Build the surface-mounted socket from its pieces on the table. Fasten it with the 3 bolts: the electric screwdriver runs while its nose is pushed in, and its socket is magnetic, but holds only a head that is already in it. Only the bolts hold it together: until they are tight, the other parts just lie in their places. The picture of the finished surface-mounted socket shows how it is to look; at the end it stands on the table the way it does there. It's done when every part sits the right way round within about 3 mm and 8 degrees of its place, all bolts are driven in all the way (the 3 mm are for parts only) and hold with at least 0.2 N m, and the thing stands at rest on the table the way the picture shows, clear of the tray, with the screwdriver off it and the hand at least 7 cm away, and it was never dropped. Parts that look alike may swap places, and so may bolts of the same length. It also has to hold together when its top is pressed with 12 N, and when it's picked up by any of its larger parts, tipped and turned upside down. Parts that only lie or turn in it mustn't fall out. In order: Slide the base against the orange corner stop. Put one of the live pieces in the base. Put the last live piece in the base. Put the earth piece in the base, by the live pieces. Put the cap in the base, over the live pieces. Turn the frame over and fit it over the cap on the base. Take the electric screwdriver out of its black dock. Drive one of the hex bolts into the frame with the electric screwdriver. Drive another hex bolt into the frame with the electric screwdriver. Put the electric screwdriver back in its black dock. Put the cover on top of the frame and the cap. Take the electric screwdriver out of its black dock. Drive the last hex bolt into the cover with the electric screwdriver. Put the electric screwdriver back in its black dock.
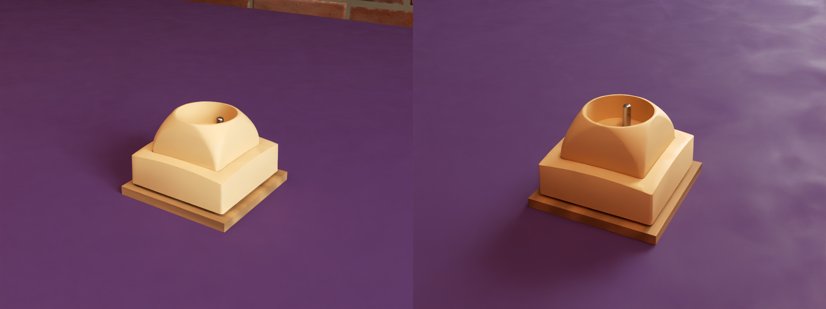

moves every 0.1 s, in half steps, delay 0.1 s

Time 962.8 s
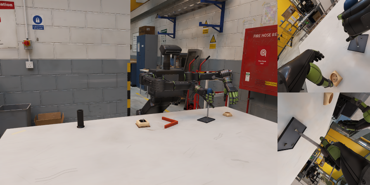C511 R623584591488527405598517492000t567596579i521537582m505529570r489527566l473539574e536558611 L668589621501600500491500600085t515503625i521403625m504403625r488402622l472403606e694550716

R506506515
R506508511
R502508506502500499500
R498504501
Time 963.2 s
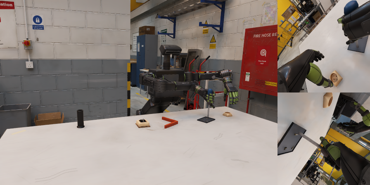C511 R625586593487527405598517491000t567596579i521537582m505529570r489527566l473539574e539560612 L668589621501600500491500600085t515503625i521403625m504403625r488402622l472403606e694550716

R496500500
R493498498e497492499
R490496497
R489496498
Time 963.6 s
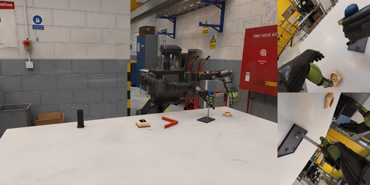C511 R625586593487527405598517491000t567596579i521537582m505529570r489527566l473539574e538559611 L668588621501600500491500600085t515503625i521403625m504403625r488402622l472403606e694550716

R486498497
R486498497
R488496496
R492496496
